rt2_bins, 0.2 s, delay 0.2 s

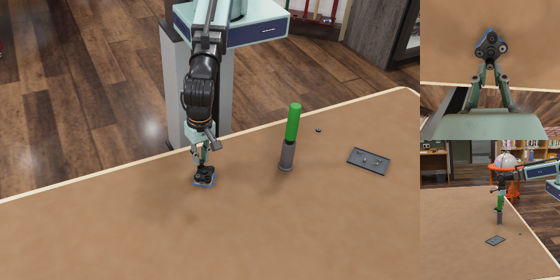R 470 -254 62, 0 0 -100, 13 -99 0, 17. Base. Camera 1267 -573 879, -69 30 -66, 40 92 0

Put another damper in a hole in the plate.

0 127 128 122 128 128 128 225 128 128 128
